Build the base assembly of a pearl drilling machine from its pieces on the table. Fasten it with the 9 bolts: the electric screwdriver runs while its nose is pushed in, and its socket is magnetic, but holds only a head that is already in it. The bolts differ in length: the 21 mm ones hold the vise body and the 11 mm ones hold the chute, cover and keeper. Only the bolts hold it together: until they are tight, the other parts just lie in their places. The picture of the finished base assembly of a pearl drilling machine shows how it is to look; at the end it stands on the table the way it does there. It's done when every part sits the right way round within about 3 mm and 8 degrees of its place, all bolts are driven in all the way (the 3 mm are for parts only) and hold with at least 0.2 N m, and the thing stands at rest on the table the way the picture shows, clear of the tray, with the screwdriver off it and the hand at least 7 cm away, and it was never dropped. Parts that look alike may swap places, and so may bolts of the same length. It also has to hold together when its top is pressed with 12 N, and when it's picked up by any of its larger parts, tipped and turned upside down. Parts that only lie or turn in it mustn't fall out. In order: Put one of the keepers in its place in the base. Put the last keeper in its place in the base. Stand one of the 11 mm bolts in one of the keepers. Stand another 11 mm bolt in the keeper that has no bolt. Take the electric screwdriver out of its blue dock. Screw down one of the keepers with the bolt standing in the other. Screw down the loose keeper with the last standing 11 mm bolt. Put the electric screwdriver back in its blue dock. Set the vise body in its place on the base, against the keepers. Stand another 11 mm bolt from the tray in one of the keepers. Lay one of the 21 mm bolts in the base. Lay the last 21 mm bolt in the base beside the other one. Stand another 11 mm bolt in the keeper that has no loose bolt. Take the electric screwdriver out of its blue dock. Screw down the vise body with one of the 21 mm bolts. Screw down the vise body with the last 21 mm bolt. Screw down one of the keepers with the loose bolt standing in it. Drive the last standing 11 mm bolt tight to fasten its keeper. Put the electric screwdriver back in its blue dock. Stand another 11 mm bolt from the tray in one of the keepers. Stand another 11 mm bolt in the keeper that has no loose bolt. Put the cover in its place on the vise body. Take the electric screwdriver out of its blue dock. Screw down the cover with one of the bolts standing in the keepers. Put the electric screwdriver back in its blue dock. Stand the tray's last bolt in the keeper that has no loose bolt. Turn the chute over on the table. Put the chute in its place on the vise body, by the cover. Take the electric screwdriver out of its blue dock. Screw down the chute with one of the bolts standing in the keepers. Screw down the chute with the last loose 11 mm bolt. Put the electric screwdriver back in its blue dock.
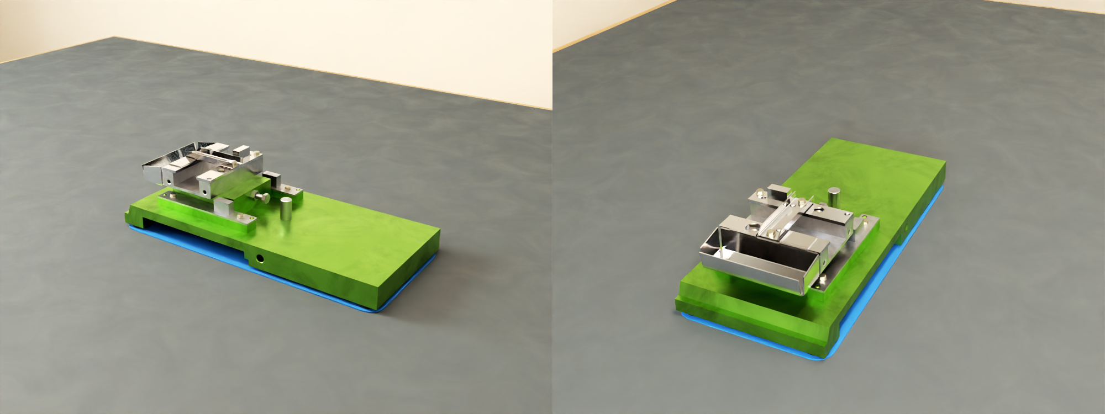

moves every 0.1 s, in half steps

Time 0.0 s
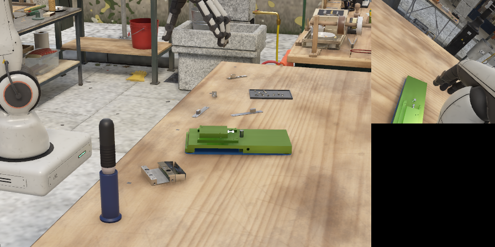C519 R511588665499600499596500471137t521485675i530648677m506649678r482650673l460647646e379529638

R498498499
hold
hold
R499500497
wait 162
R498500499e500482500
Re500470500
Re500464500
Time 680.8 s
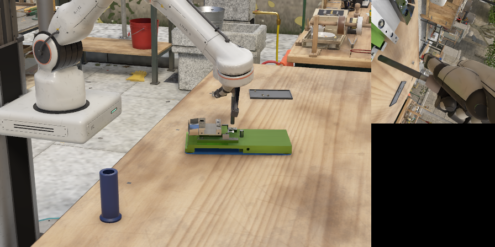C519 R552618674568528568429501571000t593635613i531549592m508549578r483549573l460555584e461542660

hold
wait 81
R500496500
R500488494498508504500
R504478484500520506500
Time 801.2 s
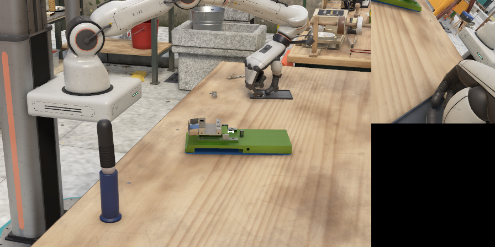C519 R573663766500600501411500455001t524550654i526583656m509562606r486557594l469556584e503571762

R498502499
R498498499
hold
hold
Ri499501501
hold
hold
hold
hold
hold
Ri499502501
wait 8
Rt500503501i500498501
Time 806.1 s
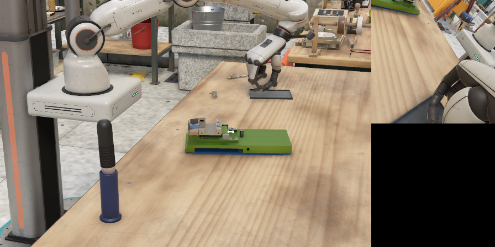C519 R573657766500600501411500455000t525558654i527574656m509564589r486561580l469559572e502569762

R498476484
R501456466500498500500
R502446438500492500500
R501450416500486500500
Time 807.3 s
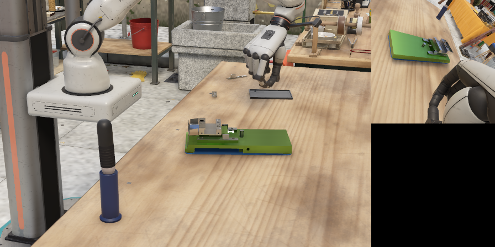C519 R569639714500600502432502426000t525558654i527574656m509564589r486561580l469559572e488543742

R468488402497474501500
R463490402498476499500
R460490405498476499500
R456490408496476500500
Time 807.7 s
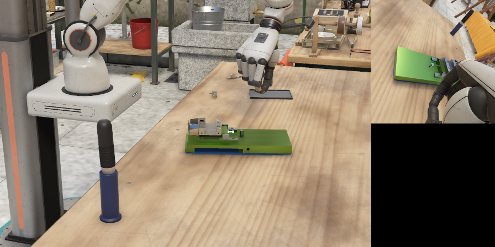C519 R561637694500600502448502415000t525558654i527574656m509564589r486561580l469559572e478534735

R454494407496476500500
R453498406498474499500
R448498407498476499500
R442498411498476499500
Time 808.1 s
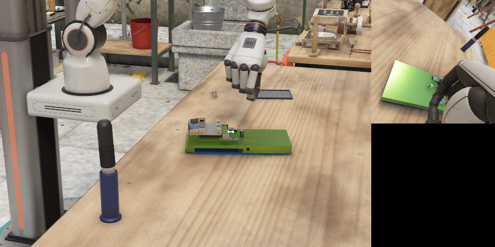C519 R551637673499600502465501406000t525558654i527574656m509564589r486561580l469559572e468527730

R438500415498476499500
R436500419496478498500
R434504420496480498500
R431508421498480499500
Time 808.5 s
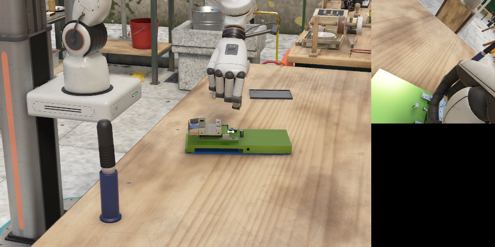C519 R538637655500600501482501402000t525558654i527574656m509564589r486561580l469559572e456522726

R432508430497484501500
R432508439497488501500
R445510455496494498500
R463510469
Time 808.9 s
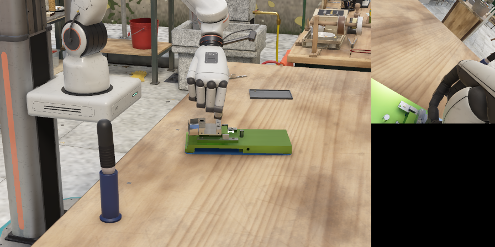C519 R524640642500600501492501400000t525558654i527574656m509564589r486561580l469559572e449520724

R480506485
R492502494
hold
Ri500496498
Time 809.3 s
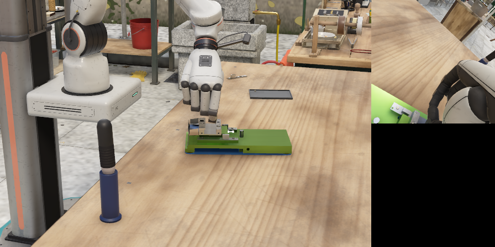C519 R522641640500600500491500400000t525558654i527574656m509564589r486561580l469559572e448520724

hold
hold
hold
hold
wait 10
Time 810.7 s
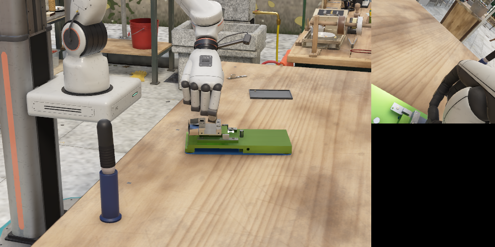C519 R522641640500600500491500400000t524558654i527574656m509564589r486561580l469559572e448520724

R512500503
R530502506
R541510511
R540520513
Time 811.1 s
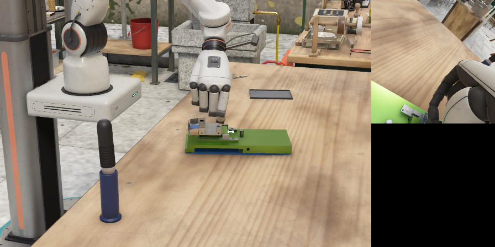C519 R528642641500600500491500400000t524558654i527574656m509564589r486561580l469559572e452521722

R529526512
R520530509
R511528505
R504522502
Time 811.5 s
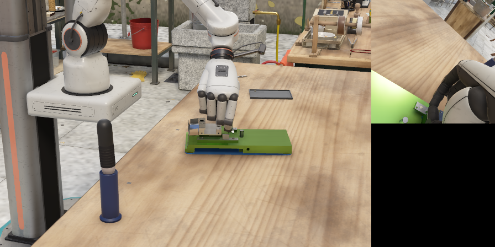C519 R533649643499600500491500400000t524558654i527574656m509564589r486561580l469559572e458524720

R499512502
R497504501
hold
hold
hold
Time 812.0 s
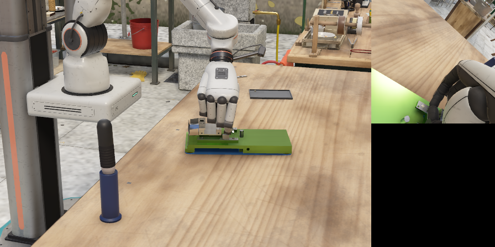C519 R533650643500600500491500400000t524558654i527574656m509564589r486561580l469559572e458525720

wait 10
R499500502
R499502502
R499504502
R499504502
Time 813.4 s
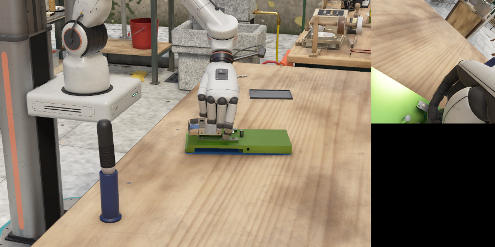C519 R533651643500600500491500400000t524558654i527574656m509564589r486561580l469559572e459525720

R499504502
R497504501
R498504499
R497498501t501506497
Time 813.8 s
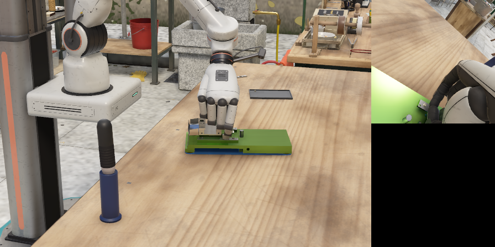C519 R533652643500600500491500400000t525558654i527573656m509564589r486561580l469559572e459525720

hold
hold
hold
R500498500
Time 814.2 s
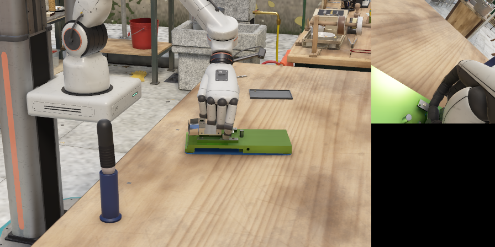C519 R533652643500600500491500400000t524558654i527574656m509564589r486561580l469559572e459525720

hold
hold
hold
hold
hold
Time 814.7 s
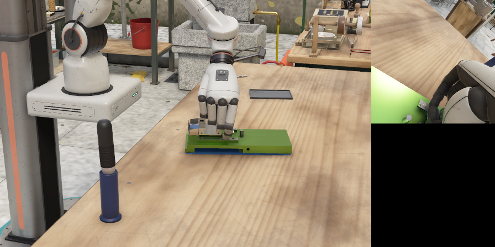C519 R533652643500600500491500400000t524558654i527574656m509564589r486561580l469559572e459525720

hold
hold
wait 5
R498498499
R496498498t501505498i501497499
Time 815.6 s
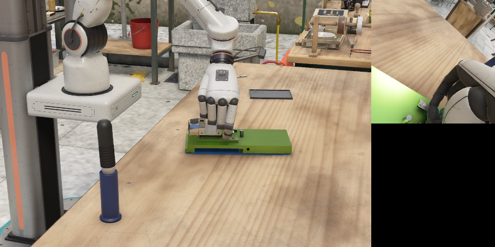C519 R533651643500600500491500400000t524558654i527574656m509564589r486561580l469559572e459525720

Rt500502499i500499499
Rt500499500i500501500
hold
Rt500497500i500502500
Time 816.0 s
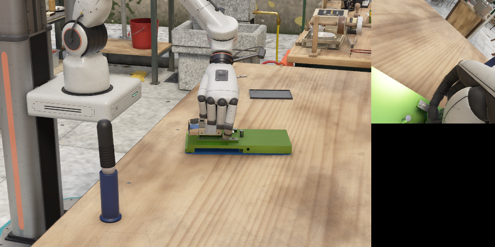C519 R533651643500600500491500400000t524557654i527574656m509564589r486561580l469559572e459525720

Rt500497500i499503500
Rt500499500
hold
Rt500499500i500502500m500498506r500497504l501498504
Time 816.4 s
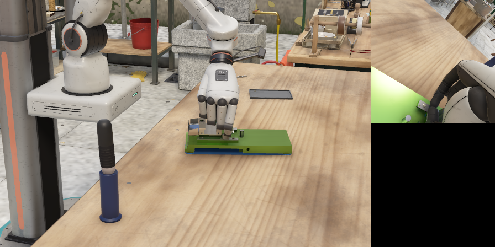C519 R533651643500600500491500400000t524555654i526577656m509564589r486561580l469559572e459525720

Rt500499500m500498507r500496504l500498505
R501498498m500499506r500497504l500498505
Rr500500502
R498498499m500500503r500501504l501500502
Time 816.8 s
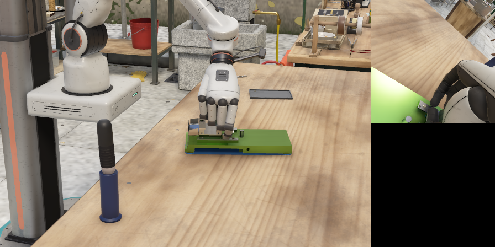C519 R533652642500600500491500400000t524554654i526579656m509562596r486557585l469557578e459525719

R498498506m500499504r500501505l501500502
R499498508m500499504r500500503l501500502
R499496508m499499504r500500503l501499504
Rt500498500i499502500m499500503r500500503
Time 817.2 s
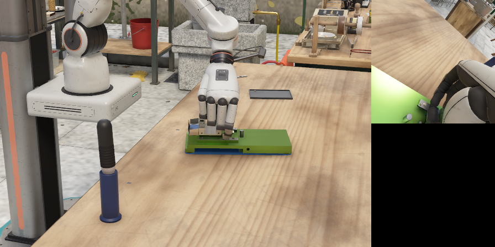C519 R533651644500600500491500400000t524554654i526579656m509561600r486558589l470556581e459525720

Rt500496500i499504500m500500503r500500503
Rm500500503r500500502l500500502
Rm500501503r500499502
hold
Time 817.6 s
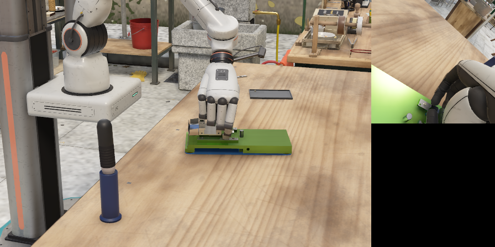C519 R533651644500600500491500400001t524551654i525583656m509562605r486557593l470556584e459525720

hold
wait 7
R496488500
R490466498
R480452496
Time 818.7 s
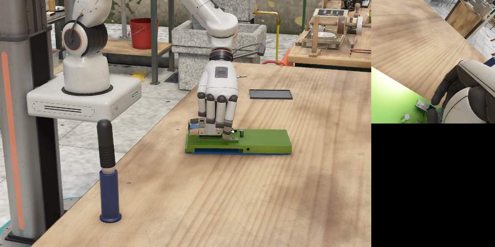C519 R532648644500600500491500400001t524550654i525583656m509562605r486557593l470556584e457524721

R470454494
R464464492502500501500
R463472489
R473482493
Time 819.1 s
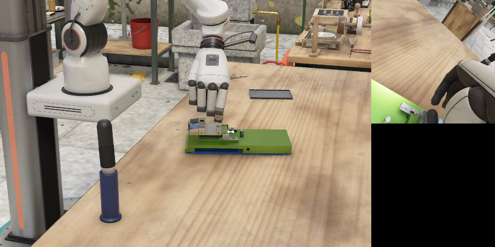C519 R525640642500600501491501400001t524550654i525583656m509562605r486557593l470556584e450520724

R488492497
hold
hold
hold
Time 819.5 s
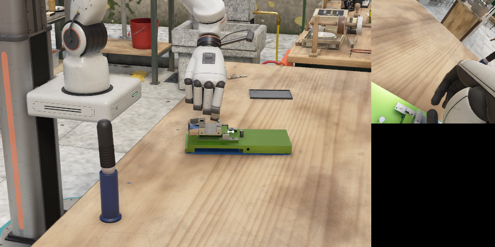C519 R524639641499600501491501400001t524550654i525583656m509562605r486557593l470556584e449520724

hold
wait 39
R502498505t500496500i500503500
R520492526500498500500t500491500i499508500
R540486549
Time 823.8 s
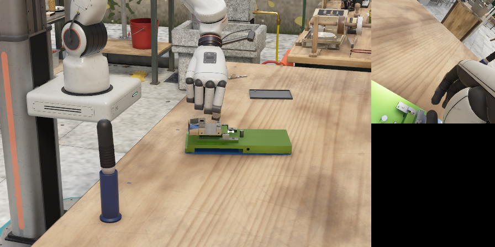C519 R526639643499600501492501400007t524547654i525587656m509562605r486557593l470556584e449520725

R556486567499494497500
R562490578499492497500
R560490584501490498500
R557490587502490496500
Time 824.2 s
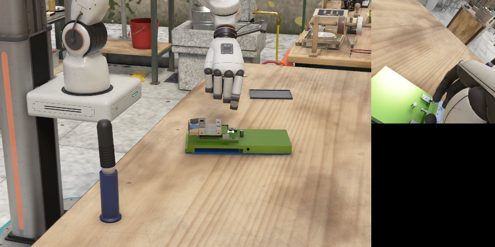C519 R539636660501600499497499400014t524541654i525591656m509562605r486557593l470556584e452520729

R553492592502490494500
R552496593502488494500
R548498592502488496500
R547498594503488497500
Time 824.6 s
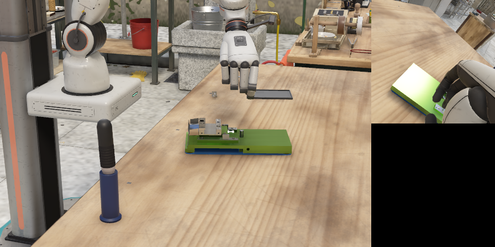C519 R551635680504600499505499400014t524541654i525591656m509562605r486557593l470556584e454520734

R540500595504488495500
R534502599504488495500
R526502602502488494500
R522502603502488494500
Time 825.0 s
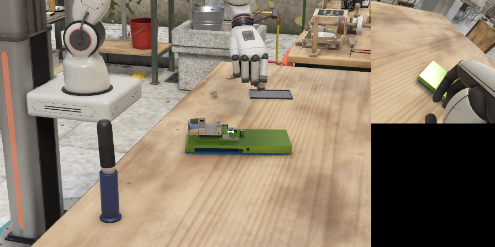C519 R560636701507600500513499401014t524541654i525591656m509562605r486557593l470556584e455520740

R519502604503488497500
R517502603503488497500
R515502604504488495500
R510500600504488495500
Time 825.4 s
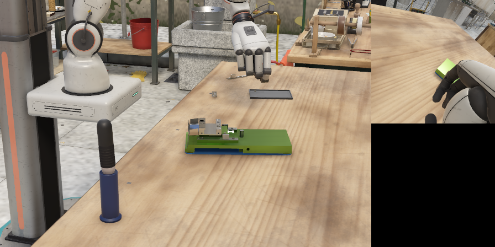C519 R564636724510600501522499402014t524541654i525591656m509562605r486557593l470556584e456521745

R503500601503488497500
R498502603503488497500
R493504605504488495500
R488506606503488497500
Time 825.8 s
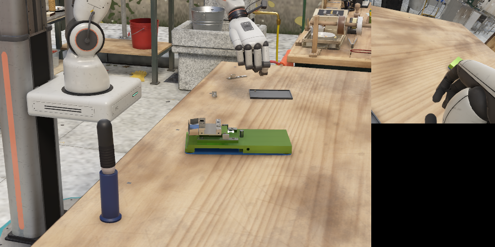C519 R565637747512599503530499405014t524541654i525591656m509562605r486557593l470556584e456521751

R487504607503488497500
R487504603503490497500
R484506600505490498500
R480508600505488498500
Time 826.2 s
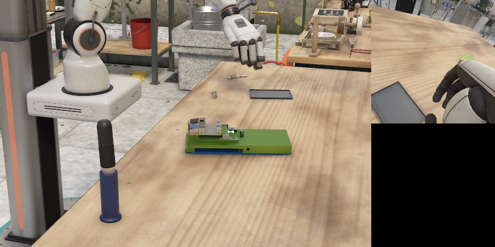C519 R563638771514599505537499407014t524541654i525591656m509562605r486557593l470556584e456522758

R474512598503488497500
R469514595503490497500
R462512590503490497500
R459510587505490498500
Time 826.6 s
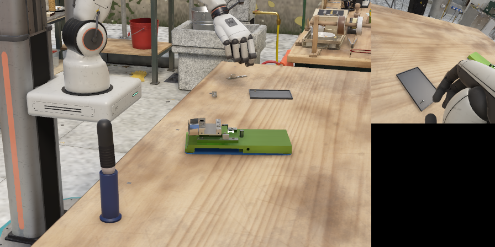C519 R556641792517598507544498410014t524541654i525591656m509562605r486557593l470556584e455523765

R454514589504490500500
R452520588503492499500
R455528581
R464532570502496501500
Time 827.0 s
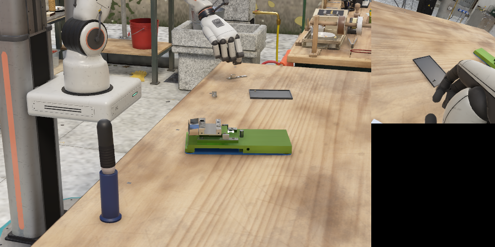C519 R547645812518598508549498413014t524541654i525591656m509562605r486557593l470556584e453526773

R474536547
R482532527
R491518511
hold
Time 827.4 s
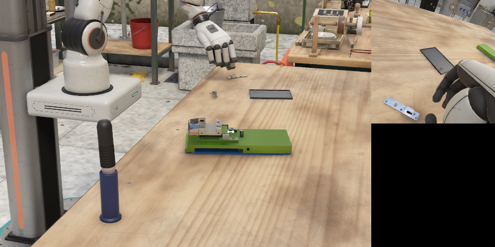C519 R543652820517598509550499413014t524541654i525591656m509562605r486557593l470556584e455528778

hold
R501498498502500501500
hold
hold
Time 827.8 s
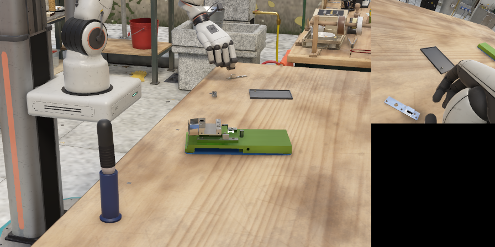C519 R543652820517598510550500413014t524541654i525591656m509562605r486557593l470556584e455528778

hold
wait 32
R508506506
R523518518501502498500
R530530526
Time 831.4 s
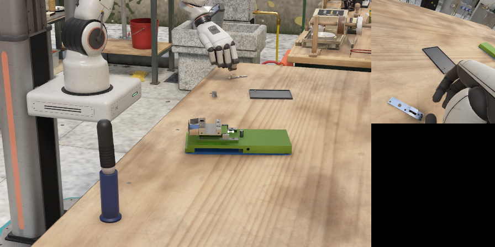C519 R544653821517598510550500413014t524541654i525591656m509562605r486557593l470556584e457530780

R530536526500504500500
R523534518
R513532510
R503520503503500499500
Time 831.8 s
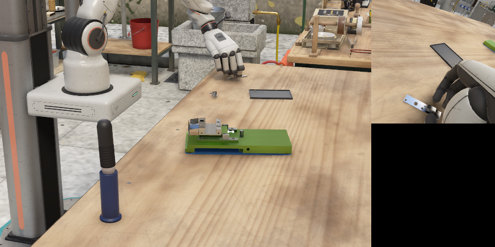C519 R551662826517598509548500412014t524541654i525591656m509562605r486557593l470556584e463537786

R499506502
R498498499
hold
hold
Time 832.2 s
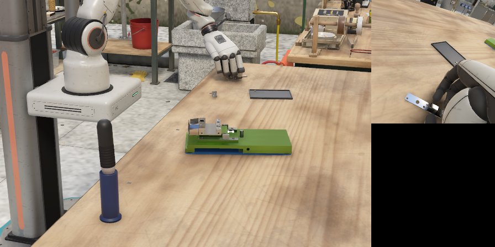C519 R551663826517598510548500412014t524541654i525591656m509562605r486557594l470556584e463538786

hold
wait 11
R501502498
R501504498
R501504498
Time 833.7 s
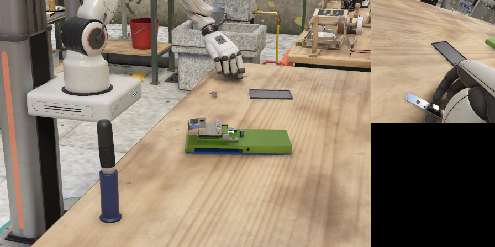C519 R551663826517598510548500412014t524541654i525591656m509562605r486557593l470556584e463538786

R498498499
R499498497
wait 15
R500498500
R500492500
R501486498
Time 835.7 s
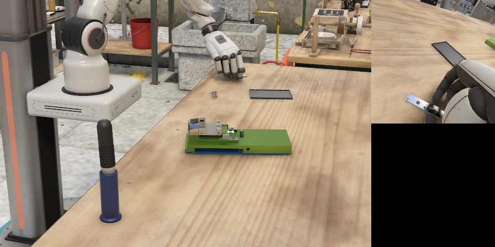C519 R551663826517598510548500412014t524541654i525591656m509562605r486557593l470556584e463538786

hold
hold
hold
Rt500508500i500495500
hold
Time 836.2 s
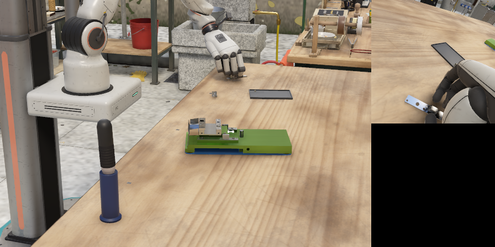C519 R551662826517598510548500412012t524543654i525590656m509562605r486557594l470556584e463537786

Ri500495500
Ri500495500
Ri501495500
Ri501495500
